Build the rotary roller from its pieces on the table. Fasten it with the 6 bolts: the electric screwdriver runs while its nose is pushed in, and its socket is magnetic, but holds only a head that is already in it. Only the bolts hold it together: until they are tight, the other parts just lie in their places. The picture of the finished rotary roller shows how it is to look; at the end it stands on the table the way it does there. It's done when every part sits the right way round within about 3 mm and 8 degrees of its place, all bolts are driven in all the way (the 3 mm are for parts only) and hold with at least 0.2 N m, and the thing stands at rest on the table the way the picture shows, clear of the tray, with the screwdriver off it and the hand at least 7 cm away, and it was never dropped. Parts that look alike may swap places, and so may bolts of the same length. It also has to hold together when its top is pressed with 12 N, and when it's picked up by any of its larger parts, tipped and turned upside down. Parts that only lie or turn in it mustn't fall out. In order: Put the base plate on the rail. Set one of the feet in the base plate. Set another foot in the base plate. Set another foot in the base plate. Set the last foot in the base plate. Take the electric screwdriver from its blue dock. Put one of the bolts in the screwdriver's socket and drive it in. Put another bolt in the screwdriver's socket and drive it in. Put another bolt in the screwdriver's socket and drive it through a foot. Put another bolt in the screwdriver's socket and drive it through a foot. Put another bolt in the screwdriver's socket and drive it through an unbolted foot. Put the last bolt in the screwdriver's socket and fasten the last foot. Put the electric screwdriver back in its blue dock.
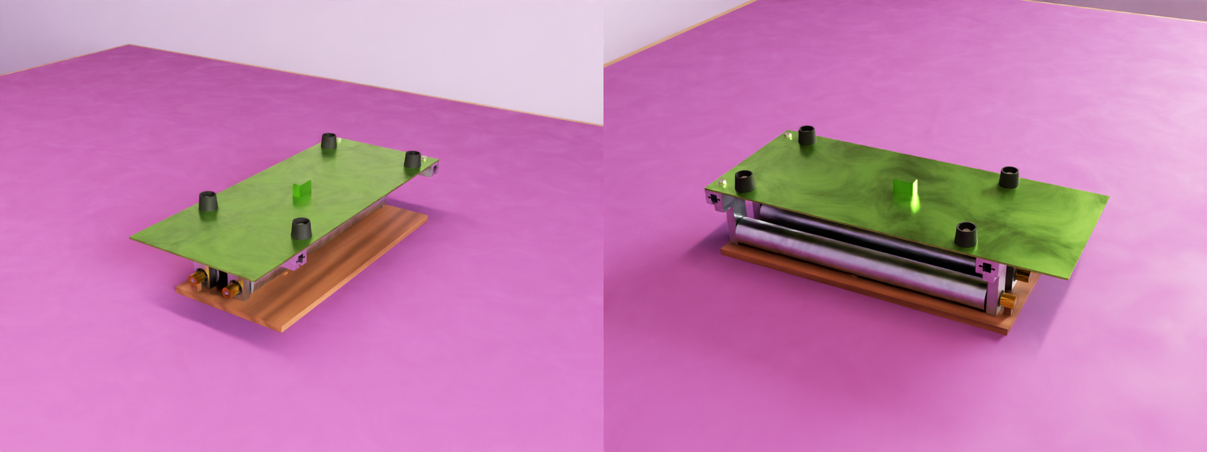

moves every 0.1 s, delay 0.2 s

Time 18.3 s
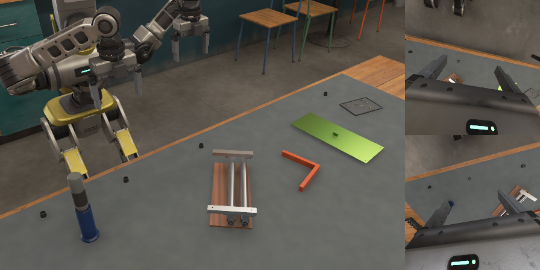C535 R441625471500600500581500558110e376602472 L490626547500600500581500558110e488589617

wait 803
R500498500 L500498500
R500493500e500493500 L500493500e500493500
R500485500e500485500 L500485500e500485500
R500479500e499478499 L500479500e500478500
R500475500e500474499 L500475500e500473500
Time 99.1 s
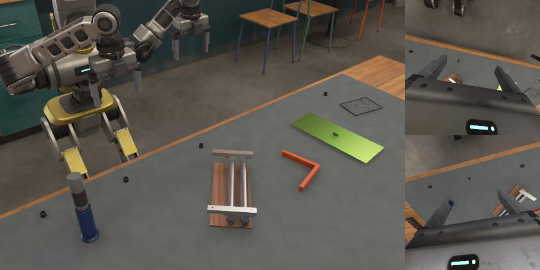C535 R441623471500600500581500558110e376601472 L490624547500600500581500558110e488588617

R500471500e500470499 L500471500e501469500
R500467500e500467498 L500467500e502466501
R500466500e500465496 L500466500e503464501
R500468500e500465494 L500468500e505462502
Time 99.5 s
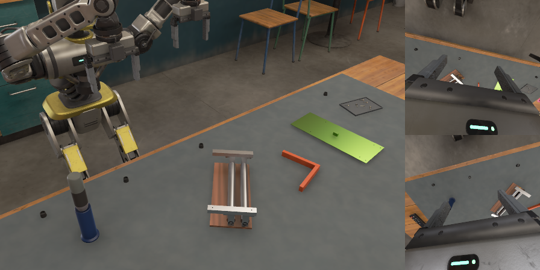C535 R441611471500600500581500558110e376591473 L490612547500600500581500558110e488578617

R501471500e499466492 L500471500e507463503
R501475500e499470489 L500475500e509465504
R501480501e499475488 L500481500e510469504
R501487500e499482488 L500488500e510476504
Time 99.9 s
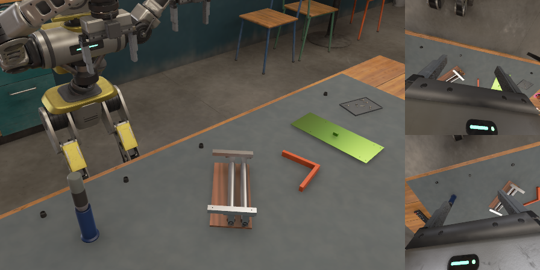C535 R441598471501600500581499558110e376577475 L490599547500600500581500558110e486566616

R501494500e500490489 L500495500e509484504
L500499500
hold
hold
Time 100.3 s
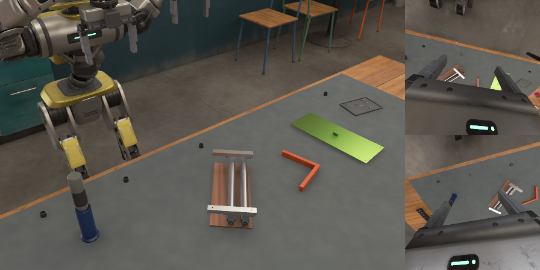C535 R441593471500600500581500558110e376570473 L489594547500600500581500558110e488558617

hold
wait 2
R501500500 L500499501 B500500504
R504500502500499500500 L501499504500499500500 B500500512
R509500505500497500500 L502500510500497500500 B500500523
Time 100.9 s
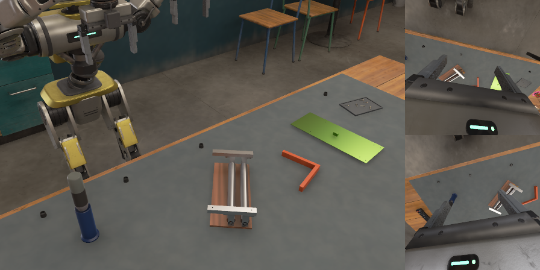C535 R441593471500600500581500558110e376571472 L489594547500600500581500558110e488557617

R513499509500496500500 L503500514500496500500 B500500532
R514499511500496500500 L503500516500496500500 B500500541
R513500510500496500500 L502500516500496500500 B500500549
R512500510500496500500 L501500515500496500500 B500500557
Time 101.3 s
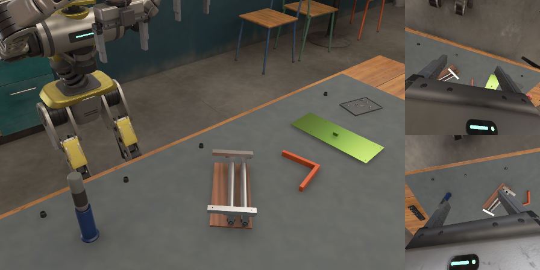C535 R450593476500600501575500566110e385570474 L491594557500600500575500566110e485559626

R511500510500496500500 L500500514500497500500 B500500563
R510500510499497500500 L499500513500497500500 B500500569
R508500509500497500500 L498500511500497500500 B500500574
R506499509500497499500 L498499509500497500500 B500500578
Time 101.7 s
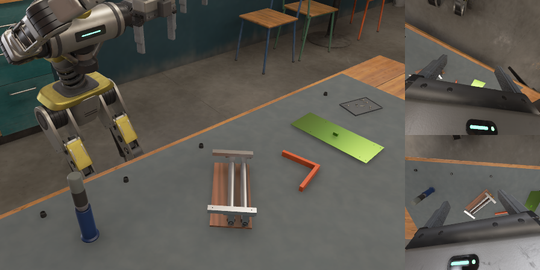C535 R470593493500600501559500581110e406570481 L492594581500600499559501581110e474563648

R504499507500498499500 L498499508 B500500580
R503500505 L498500506501499500500 B500500581
R502500504500499500500 L498500503501499500500 B500500582
L499500501 B500500581
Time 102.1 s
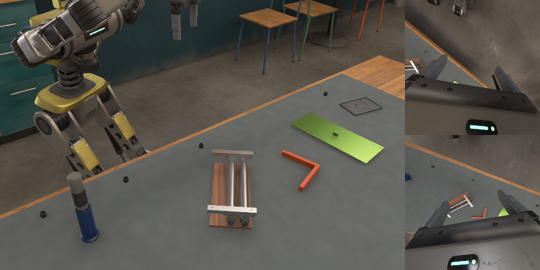C535 R488593519500600501535499594110e429570492 L486594610500600499536501593110e454566669

L500500500 B500500578
R499500497500501500500 L501500498 B500500574
R499500494 L503499496500501500500 B500500570
R499500492500502500500 L504499495500502500500 B500500565
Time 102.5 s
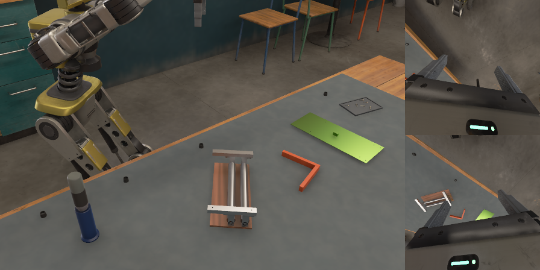C535 R498593546500600500510500599110e447570506 L474594634500600500511500599110e428566683

R499500491500502500500 L505500494500502500500 B500500559
R499500490500503500500 L507500492500503500500 B500500551
R500500487500503500500 L509500491500503500500 B500500542
R500500485500503500500 L510500490500503500500 B500500534
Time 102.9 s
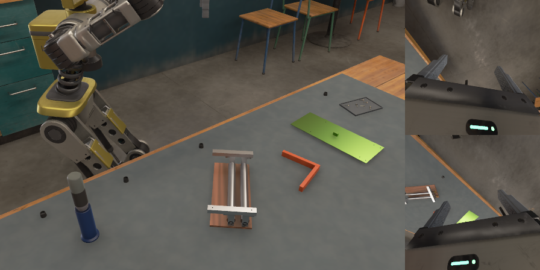C535 R501593566499600500493500600110e459570517 L462594648500600500493500600110e407565688

R500500484500504500500 L510500490500504500500 B500500525
R500500484500504500500 L511500490500504500500 B500500515
R500500483500504500500 L512500489500504500500 B501500506
R500500483501504500500 L512499489500504500500 B507500501
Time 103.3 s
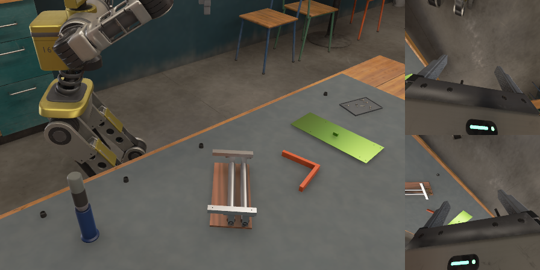C535 R501593573500600500488500599110e465570519 L457594652500600500488500599110e398561687

R500500487501504500500 L509500492500504500500 B518500499
R501501492 L507501496 B532500499
L505501499 B543500500
B552500500
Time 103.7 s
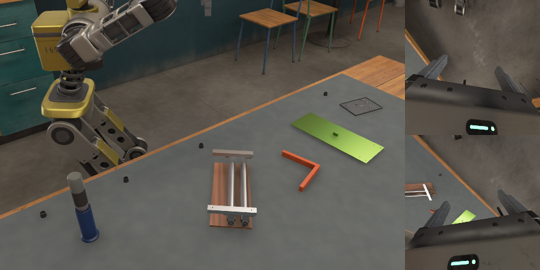C535 R504593567500600501493499600110e469571513 L464594649500600500493500600110e404558684

R501500500 B559500500
B563500500
B565500500
B564500500
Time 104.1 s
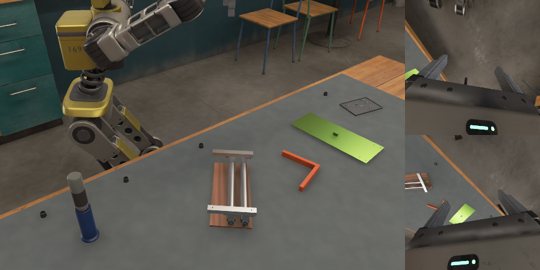C535 R525593568500600501493499600110e490571514 L486594650500600500494500600110e426557685

B561500500
B555500500
B547500500
B537500500
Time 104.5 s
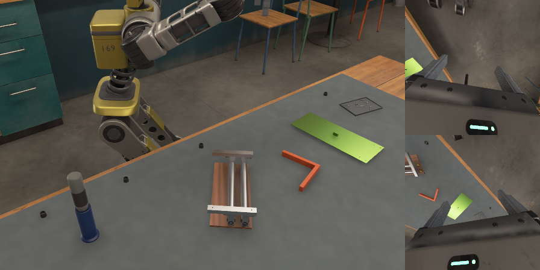C535 R553593570500600501493499600110e518571515 L514594652500600500493500600110e454557687

B525500500
B513500500
R498499499 L499499499 B504500497
R498499496500501500500 L501500497500501500500 B502500490
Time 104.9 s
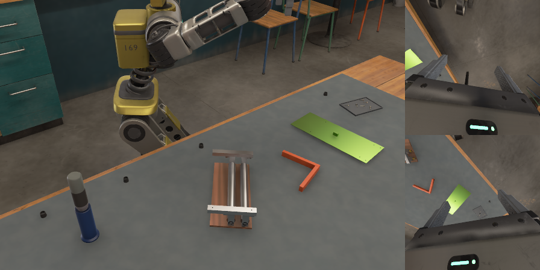C535 R570593571500600501493499600110e535571516 L531594653500600500493500600110e470557688

R499500491500502500500 L505500494500502500500 B504500480
R501501486500503500500e499497486 L510500491500504500500 B508500470
R500501483500504500500 L511500488500504500500 B511500461
R498500483500505500500 L510500488500504500500 B513499453
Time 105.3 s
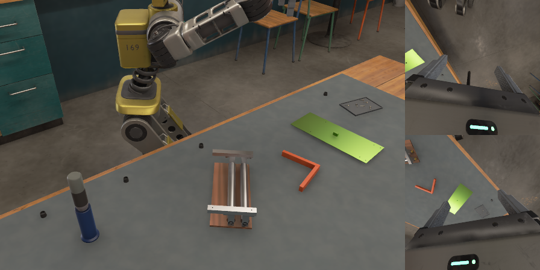C535 R571593564500600500499500600110e533571509 L537594648500600500500500600110e481556686

R497501484500504501500 L509501488500504500500 B515499445
R497500485500504501500 L508500488500504500500 B517499438
R496500487500504500500 L507500489500504500500 B519499432
R496500489500503500500 L506500490500503500500 B520499427
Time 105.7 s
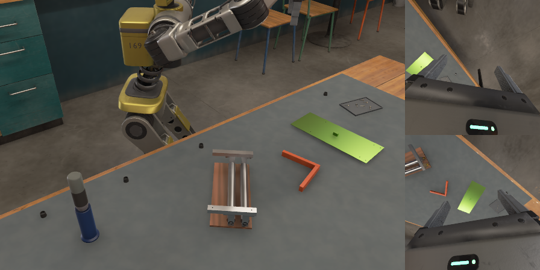C535 R572593543500600500517500598110e528571496 L553594632500600500518500598110e500553679

R496499490500502500500e493497492 L504500491500502499500 B521499423
R496500492500502500500 L503500492500502499500 B521498420
R496499494 L502500494500502500500 B521498418
R497500495500501500500 L501500495 B522498418
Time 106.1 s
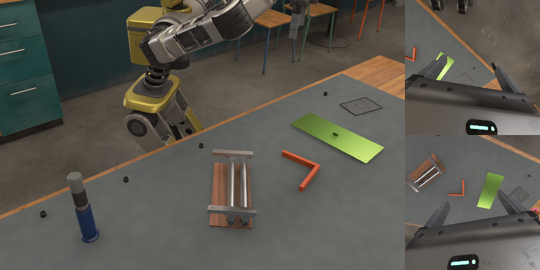C535 R568593514500600501542500591110e514571477 L573594604500600500543500590110e532552662

R498500498 B522499420
R500500501 L500500501 B521499422
R502500502 L500500503 B520498425
R503500503500499500500 L499499504500499500500 B519498429
